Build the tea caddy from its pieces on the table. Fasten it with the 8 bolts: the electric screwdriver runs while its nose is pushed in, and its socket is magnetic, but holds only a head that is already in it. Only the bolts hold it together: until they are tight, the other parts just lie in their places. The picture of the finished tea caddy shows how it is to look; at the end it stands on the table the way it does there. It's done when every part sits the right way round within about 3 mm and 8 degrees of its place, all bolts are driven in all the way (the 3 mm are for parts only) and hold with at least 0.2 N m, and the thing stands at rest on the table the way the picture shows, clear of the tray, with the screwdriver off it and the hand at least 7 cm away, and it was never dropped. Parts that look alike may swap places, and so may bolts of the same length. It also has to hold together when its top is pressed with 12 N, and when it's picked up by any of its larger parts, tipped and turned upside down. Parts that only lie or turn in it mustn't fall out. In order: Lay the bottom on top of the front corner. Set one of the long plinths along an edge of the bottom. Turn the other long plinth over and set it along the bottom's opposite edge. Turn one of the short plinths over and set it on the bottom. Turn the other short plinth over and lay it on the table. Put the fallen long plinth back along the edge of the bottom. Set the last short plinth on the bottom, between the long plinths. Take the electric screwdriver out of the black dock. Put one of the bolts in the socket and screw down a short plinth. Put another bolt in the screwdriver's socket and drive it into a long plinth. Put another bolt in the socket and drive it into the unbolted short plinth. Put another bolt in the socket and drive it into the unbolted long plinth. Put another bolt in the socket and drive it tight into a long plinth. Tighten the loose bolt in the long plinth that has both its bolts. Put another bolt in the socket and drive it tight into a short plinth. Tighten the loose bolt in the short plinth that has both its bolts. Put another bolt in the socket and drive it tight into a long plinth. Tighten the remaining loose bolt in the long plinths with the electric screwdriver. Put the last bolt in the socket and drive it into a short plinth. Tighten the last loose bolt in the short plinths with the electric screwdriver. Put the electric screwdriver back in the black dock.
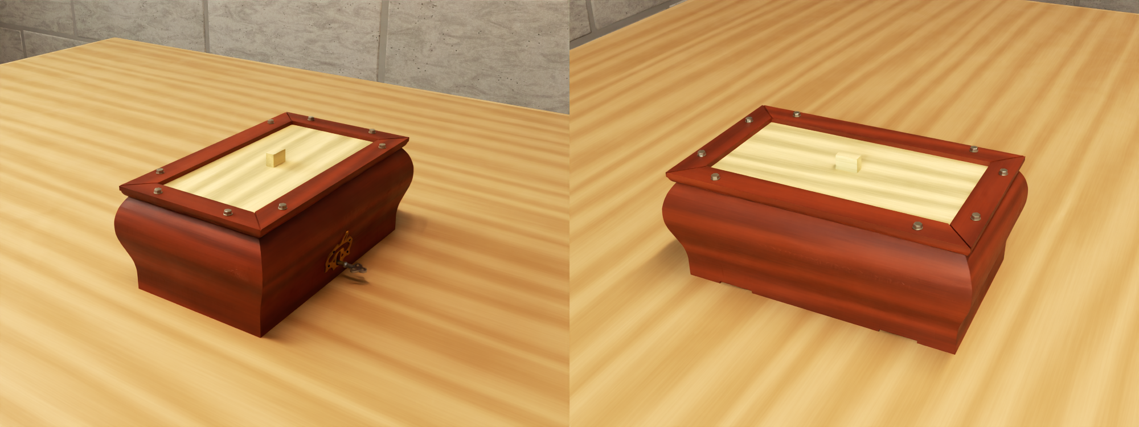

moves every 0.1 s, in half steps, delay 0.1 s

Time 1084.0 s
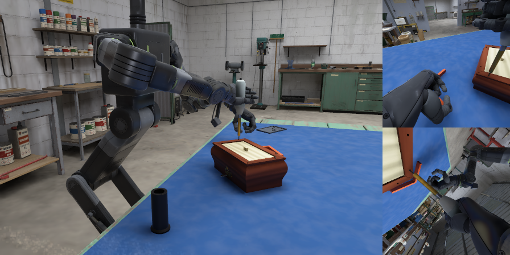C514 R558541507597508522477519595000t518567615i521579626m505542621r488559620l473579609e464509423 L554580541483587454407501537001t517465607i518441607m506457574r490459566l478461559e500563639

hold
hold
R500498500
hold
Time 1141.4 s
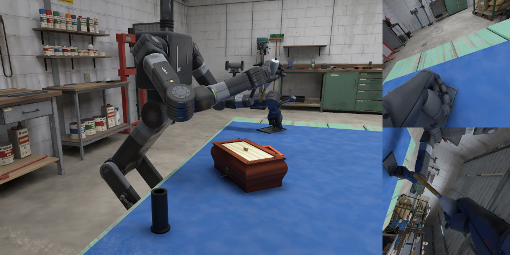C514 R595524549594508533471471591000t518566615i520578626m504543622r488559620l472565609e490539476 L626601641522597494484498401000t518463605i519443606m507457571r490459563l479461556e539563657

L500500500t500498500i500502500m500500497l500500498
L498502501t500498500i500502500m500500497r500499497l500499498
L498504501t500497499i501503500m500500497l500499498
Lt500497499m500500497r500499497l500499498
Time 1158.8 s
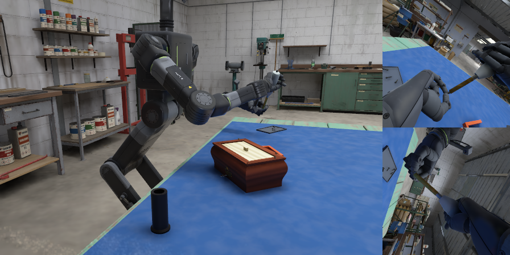C514 R606537581594507533471470591000t517565617i520578626m505542622r488559620l471565609e506547497 L586566598522534409403501477000t517459606i519447608m507455563r490457556l478458551e489569680

Rl501500500 L500498496
L500500496
Ri500495500 L499500496
Rl500499500 L496498495
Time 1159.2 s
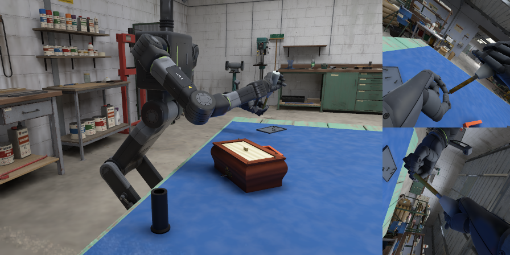C514 R606537581594507533471471591000t518565616i521578626m505542622r488559620l472565609e506547497 L586566598522534409403501477000t517459606i519447608m507455563r490457556l478458551e490569680

L492498497
L492498497
hold
Rl501500500
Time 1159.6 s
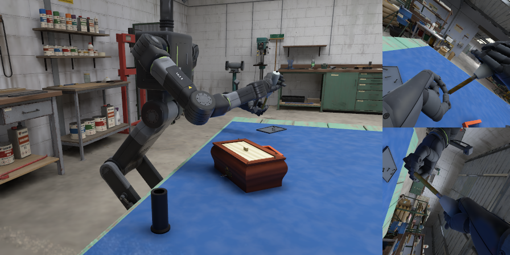C514 R606537581594507533471470591000t518565616i521578626m505542622r488559620l471565609e506547497 L585566598522534409403501477000t517459606i519447608m507455563r490457556l478458551e489569679

hold
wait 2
Rm501494497 Le473520452
R499496498
hold
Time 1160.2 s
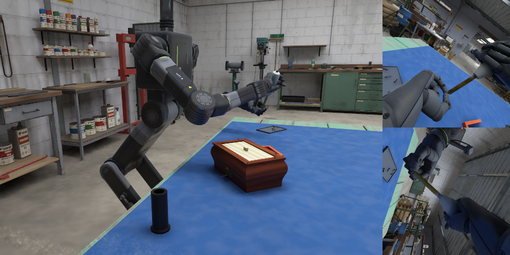C514 R606537581594507533471471591000t518565616i521578626m504542622r488559620l472565609e506547497 L585566598522534409403501477000t517459606i519447608m507455563r490457556l478458551e485572673

Rm502493496
Rm502492496
hold
Rm501493497
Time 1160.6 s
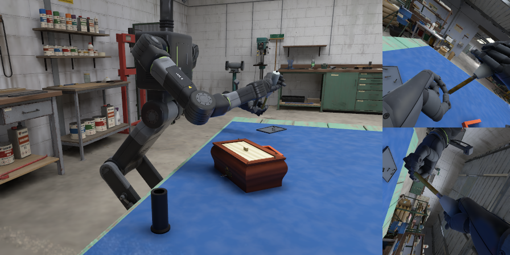C514 R606537581594507533471471591000t518565616i521578626m504542622r488559620l472565609e506547497 L585566597522534409403501477000t517459606i519447608m507455563r490457556l478458551e485572673

Rm501494497
Lt502485491
hold
hold
Li504517485
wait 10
Rl500499500
Lt503485491
hold
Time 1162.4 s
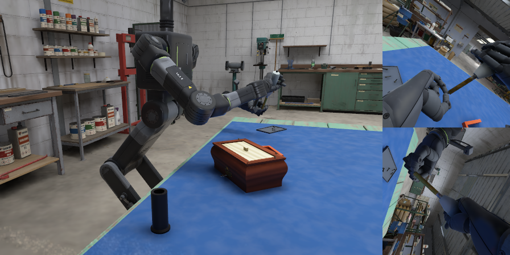C514 R606537581594507533471471591000t518565616i521578626m505543622r488559620l472565609e506547497 L585566597522535409403501477000t517459606i519447608m507455563r490457556l478458551e485572673

hold
hold
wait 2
Rm501493496
hold
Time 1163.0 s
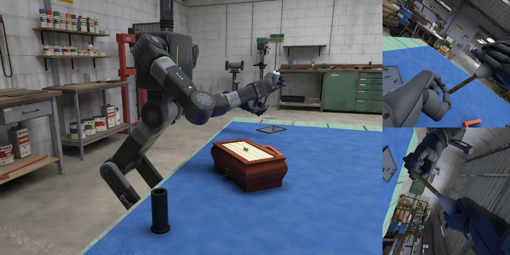C514 R606537581594507533471471591000t518565616i521578626m504543622r488559620l472565609e506547497 L585566597522535409403501477000t518459606i519447608m507455563r490457556l478458551e485572673

Rm501492495
Rm502491495
Rm501492496
Rm501493497
Rm501494497
hold
L500498500
Rm501493497 L502496499
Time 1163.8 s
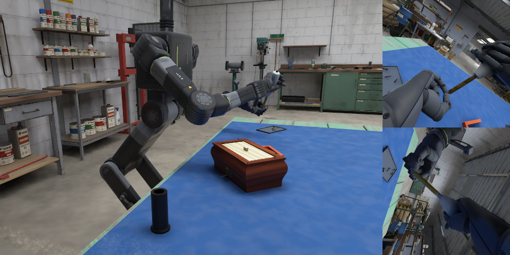C514 R606537581594507533471471591000t518565616i521578626m504542622r488559620l472565609e506547497 L585566598522535409403501477000t518459606i519447608m507455563r490457556l478458551e486572673

L504494499
L504492499
Rm501493496 L501490497
L500486496
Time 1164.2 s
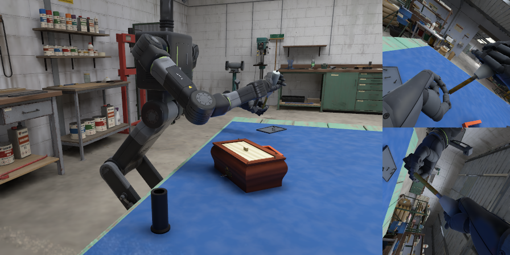C514 R606536580594507532471470591000t518565616i521578626m504543623r488559620l472565609e506547497 L586566598522535409403501477000t517459606i519447608m507455563r490457556l478458551e486572673

L500482494
L500484494
L499486492
hold
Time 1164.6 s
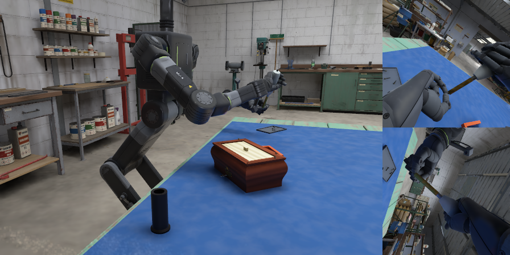C514 R606536580594508533471470591000t518565616i521578626m504543622r488559620l472565609e507546496 L586564597522535409403501477000t517459606i519447608m507455563r490457556l478458551e487572672

hold
L498490494
hold
hold
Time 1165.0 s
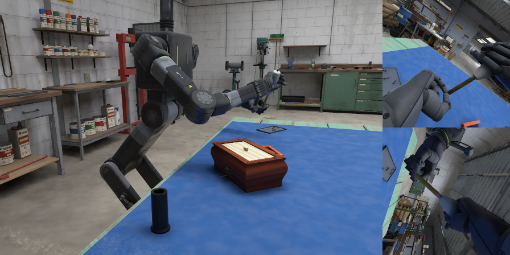C514 R606536580594508533471470591000t518565616i521578626m504543622r488559620l472565609e507546496 L586564597522535409403501477000t517459606i519447608m507455563r490457556l478458551e487572672

hold
hold
hold
hold
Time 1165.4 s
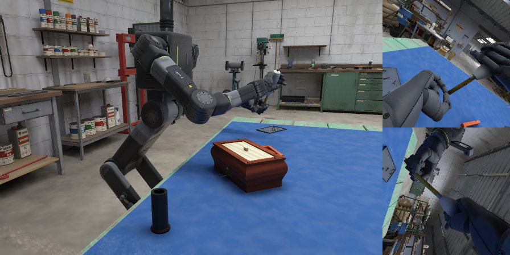C514 R606536580594508533471470591000t518565616i521578626m504543622r488559620l472565609e507546496 L586564597522535409403501477000t517459606i519447607m507455563r490457556l478458551e487572672

hold
hold
hold
L499494498t502489495i503513489
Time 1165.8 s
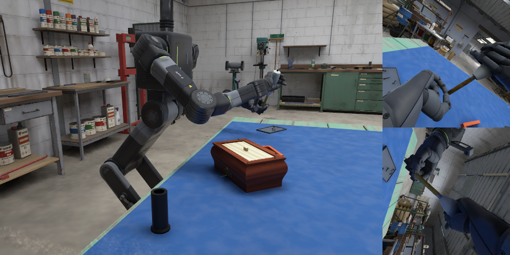C514 R606536580594508533471470591000t518565616i521578626m504543622r488559620l472565609e507546496 L586564597522535409403501477000t517459606i519447607m507455563r490457556l478458551e487572672

L500498500t501493497i502511491
L501500502t501495498i502509493
L500500500t500497499i501507495
L500500500t501495497i500503499
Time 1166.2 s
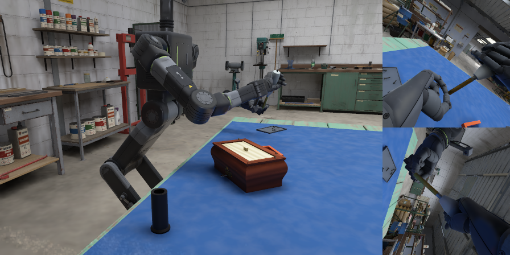C514 R606536580594508533471470591000t518565616i521578626m504543622r488559620l472565609e506546496 L586565597522535409403501477000t518460607i520449606m507455563r490457556l478458551e486572673

L498502501i500502500
L497504503t500496498i500501500m500500501r500500501l500501501
L497504503m500500502r500501501
L497508503t500498499m500500503r500501502l500501502
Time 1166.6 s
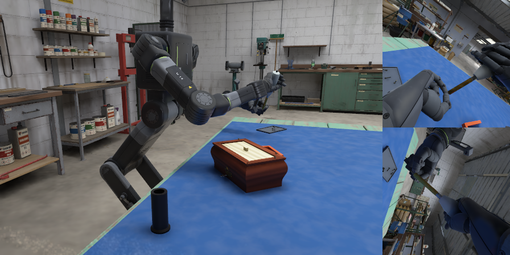C514 R606537581594507533471471591000t518565616i521578626m504543622r488559620l472565609e506547497 L586566598522534409403501477000t517459606i519448607m507455564r490457557l478459551e486572674

L498510505r500501502l501501502
L496514506i500501500m500501503r500501502l501501502
L497514508r500501502
L497516508l500500502
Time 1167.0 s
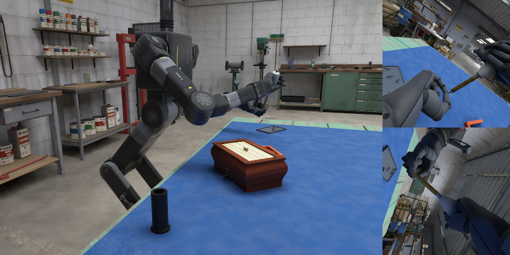C514 R606537581594507532471471591000t518565616i521578626m504543622r488559620l472565609e506547497 L585568600522534409403501477000t517459606i519448607m507456567r490459559l479460554e485571676

L496516506m499500501r500500502
L499496498m499500501
Rt502521486 Lm500500502
Rl499500500
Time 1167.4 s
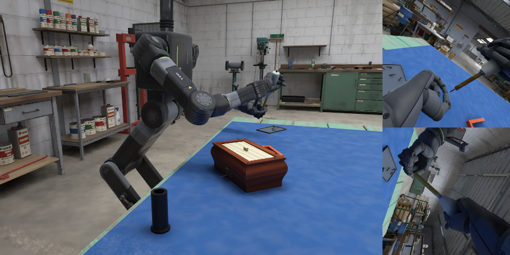C514 R606537581594507532471471591000t518565616i521578626m504543622r488559620l472565609e506547497 L585569600522534409403501477000t517459606i519448607m506457568r490459561l478460555e485570676

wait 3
Ri499495500l501500500
Rm501494497
L497500499
Rl500499500 L498504501
L498508501
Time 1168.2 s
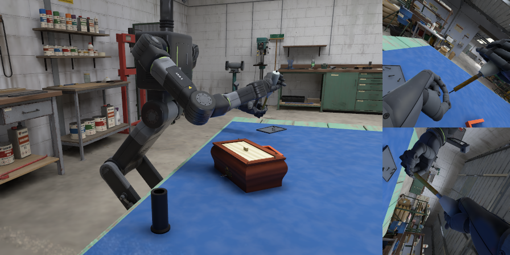C514 R606537581594507532471471591000t518565616i520578626m504543622r488559620l472565609e506547497 L585569600522534409403501477000t517459606i519448607m507457569r490459561l478460555e485570676

L500508500
Ri501495500 L499508498
hold
hold
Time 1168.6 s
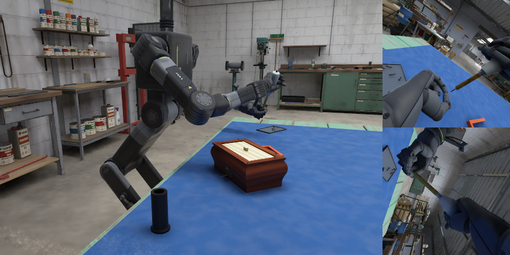C514 R606537581594507532471471591000t518565616i520578626m504543622r488559620l471565609e506547497 L585571600522534409403501477000t517459606i519448607m507457569r490459561l478460555e485570677

Rl501500500
hold
hold
Rl500499500
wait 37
R497496499
R498490494
R495482487
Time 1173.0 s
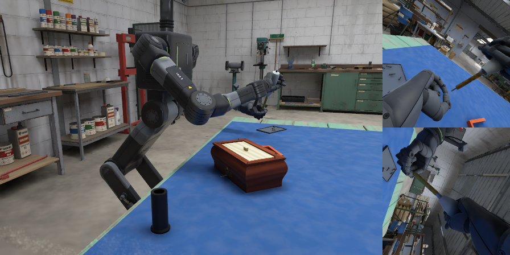C514 R606536580594507532471471591000t518565616i521578626m504543622r488559620l472565609e506547497 L585571600522534409403501477000t517459606i519448607m507457569r490459561l478460555e485570677

R492472473
R485468456 L498496501502502499500l501501501
R482466436l501500500 L501488502507506502500t501501499i500499500m500500502r500500502
R477466423498500501500 L502480506514512503500t500504500i499495500l501501503
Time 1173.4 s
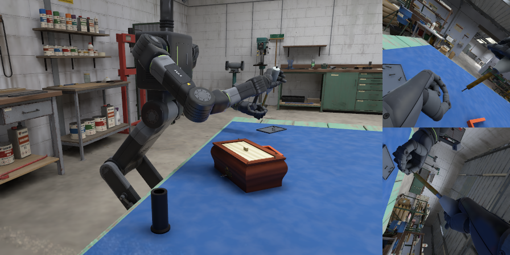C514 R604531572594507532471471591000t518565616i521578626m504543622r488559620l472565609e504543489 L585571600520536409402501479000t517459606i519448607m507457570r490459562l479461556e486569678

R477468417 L509468512525522503500t500506500i499493500m499500505r500500502
R477470417 L512458519533530502500m499500502r500500502l500500502
R480476426 L513454523537534501500m500500502r500500502l500500502
R484478436 L512456521537534501500
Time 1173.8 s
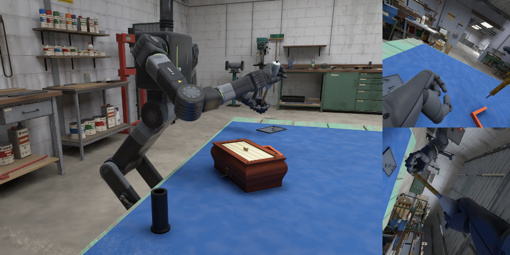C514 R599525556594507532471471591000t518565616i521578626m504543622r488559620l472565609e495540480 L587564603503555416400502498001t517465606i518441607m506457573r490459565l479461559e503560693

R490484452 L512454519538534498500m500500501r500501501
R494488468l500499500 L512452519537534496500r500501501
R496494484 L512450519536532495500
L510452520534530493500
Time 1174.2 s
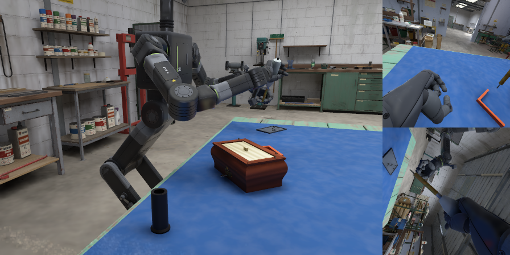C514 R598523549594507532471471591000t518565616i521578626m504543622r488559620l472565609e491539477 L589555607487575435402501521001t517465606i518441607m506457574r490460566l479461560e523543703

L506462515527526492500
L504476509519518495500
Rl499500500 L501488502
hold
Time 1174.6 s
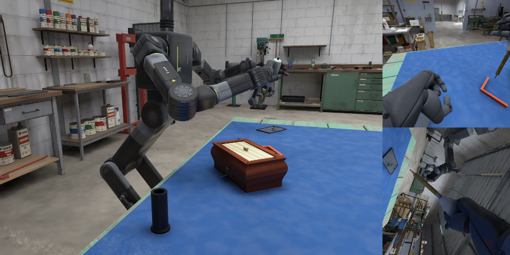C514 R598523549594507532471471591000t518565616i521578626m504543622r488559620l472565609e491539477 L591550610482584448406501534001t517465606i518441607m506457574r490460566l479461560e531535705

L497498499499502498500
Rm501494498
Rl501500500 L497498499500500500500
Rm501493497 L497496499
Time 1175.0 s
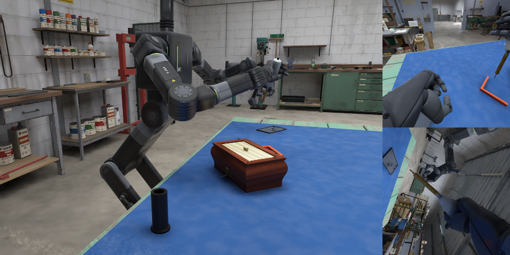C514 R598523549594507532471471591000t518565616i521578626m503544623r488559620l471565609e491539477 L590550610482584448406501535001t517465606i518441607m506457574r490460566l479461560e530535705

Rm502492495
Rl500499500
Rm501493496
hold
B500498500
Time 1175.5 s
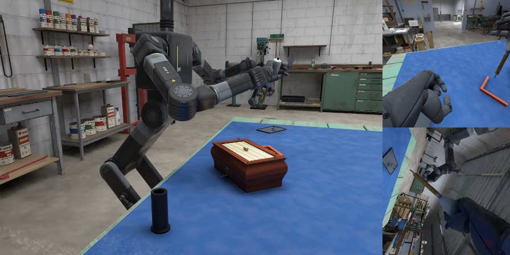C514 R598523549594507532471471591000t518565616i521578626m504543622r488559620l471565609e491539477 L590550610482584448406501535001t517465606i518441607m506457574r490460566l479461560e530535705

Rm501493497 B498490500
B496477499
R494496490m501494497 B494462498
L491494488 B492451497
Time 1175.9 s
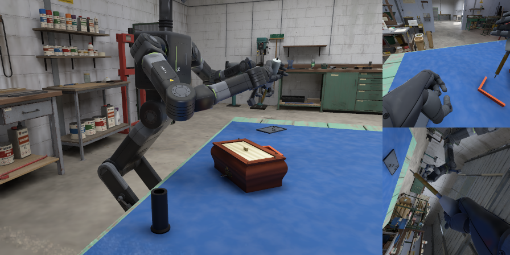C514 R594523542595507532471472592000t518565616i521578626m504544623r488559620l471565609e486539469 L586550602481583448406501535001t517465606i518441607m506457574r490460566l479461560e527535696

R494498490500500500500 B490444497
Rm501492496 B489442498
B490443498
Rm501493497 B491448498
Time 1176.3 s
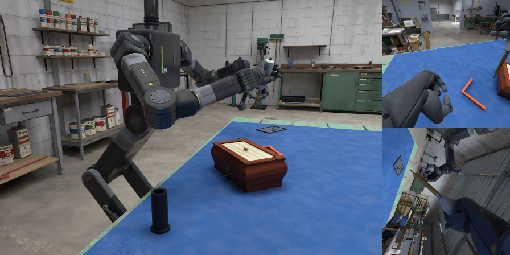C514 R580523518595507531472472592000t518565616i521578626m504543623r488559620l471565609e473539447 L573550578481584449407501536001t517465606i518441607m506457574r490460566l479461560e514535675

Rm501494497 B493458498
B495471499
Rm502491495 B498486499
Rm502491495
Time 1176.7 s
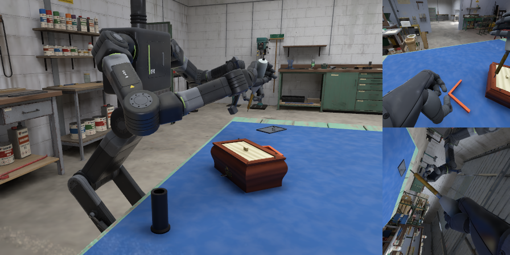C514 R572523505595506531472471592000t518565616i521578626m503543623r488559620l471565609e466539435 L566550565481584449407501536001t517465606i518441607m506457574r490460566l479461560e508535663

R504496509t501521486
Rm501493497
R495496493m501494497
hold
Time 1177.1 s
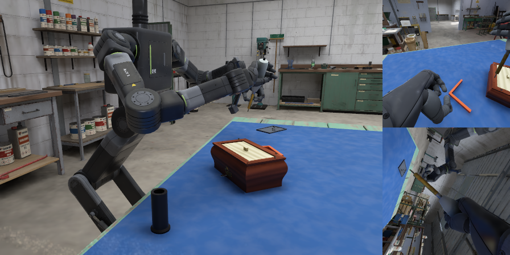C514 R574523507595507531472472592000t518565616i521578626m504543623r488559620l471565609e466539436 L567550567481584449407501536001t517465606i518441607m506457574r490460566l479461560e508535663

hold
Rt502521486m501493496
Rm502492496
Rm501493497
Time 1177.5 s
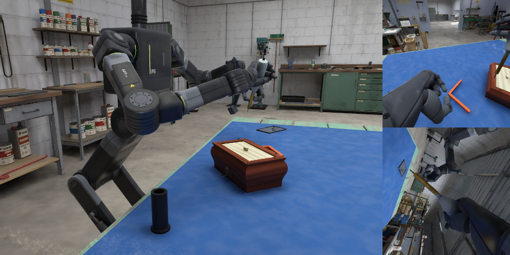C514 R573523506595507531472472592000t518565616i521578626m505543622r488559620l471565609e466539435 L567550567481584449407501536001t517465606i518441607m506457574r490460566l479461560e508535663

Rm501494497
hold
Rm501493496
Rm502492496
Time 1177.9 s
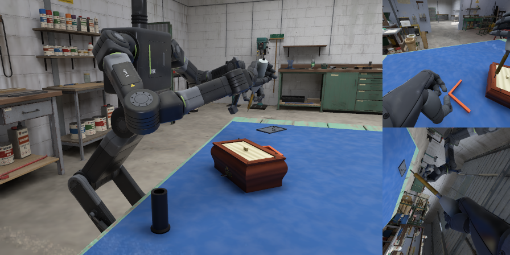C514 R573523506595507531472472592000t518565616i521578626m504543622r488559620l471565609e466539435 L567550567481584449407501536001t517465606i518441607m506457574r490460566l479461560e508535663

hold
Rm501494497
Rm501493497
Rm501493496
Rm501492496
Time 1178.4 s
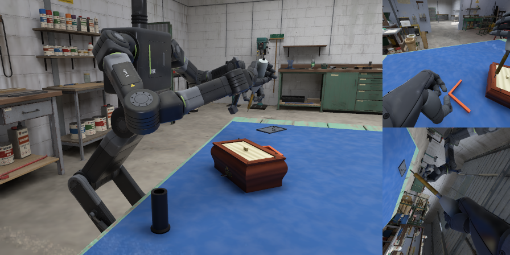C514 R573523506595507531472472592000t518565616i521578626m504543623r488559620l471565609e466539435 L567550567481584449407501536001t517465606i518441607m506457574r490460566l479461560e508535663

Rm501493496l501500500
Rm500494497
hold
hold
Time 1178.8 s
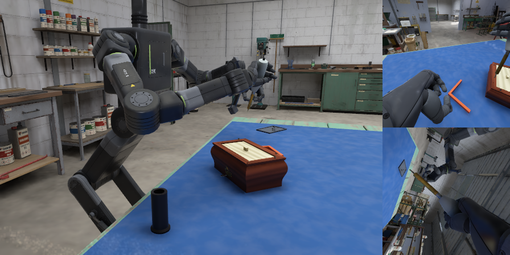C514 R573523506595507531472472592000t519565616i521578626m505544623r488559620l472565609e466539435 L567550567481584449407501536001t517465606i518441607m506457574r490460566l479461560e508535663

hold
Rm499494497
hold
hold
Rm498494498
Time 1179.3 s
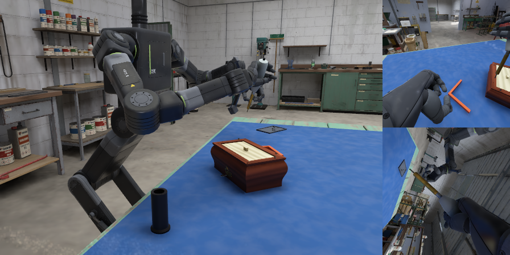C514 R573523506595507531472472592000t521565616i521578626m507545623r488559620l472565609e466539435 L567550567481584449407501536001t517465606i518441607m506457574r490460566l479461560e508535663

hold
Rt499520486m500490494
R492498497498500501500m502488492 L495500493
R485500493496500500500m502489493 L491504488
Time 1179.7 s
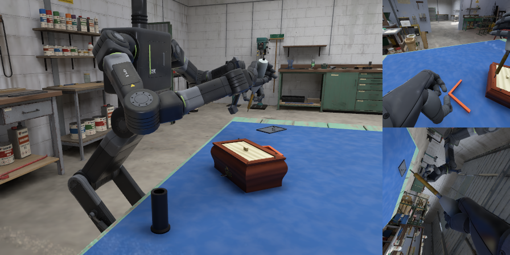C514 R573523506595507531472472592000t518566616i521579626m504543622r488559620l472565609e466539435 L567550567481584449407501536001t517465606i518441607m506457574r490460566l479461560e508535662

R467504487489502498500i500494500m501494497 L480510476502500499500
R451510478483502496500m500495498 L470518460
R434514472477502496500 L459526443502500499500
R423520465473502496500 L451534429504500499500
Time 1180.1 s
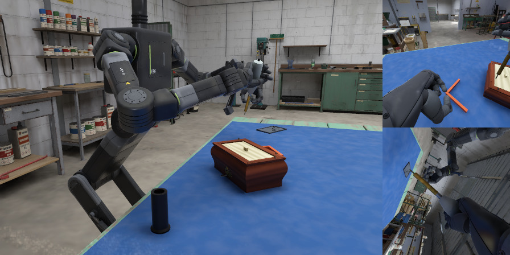C514 R566525503595507529473481594000t518567615i521578626m505543622r488559620l472565609e457535429 L563553561481584449407501536001t517465606i518441607m506457574r490460566l479461560e509541658

R418518465472502494500m500494498 L449536423
R419520467471502492500t499518488 L451538422504500499500
R421520468469504492500i500496500m501490495 L452542424504500499500
R423522467472504494500m502489493 L454542424504500499500
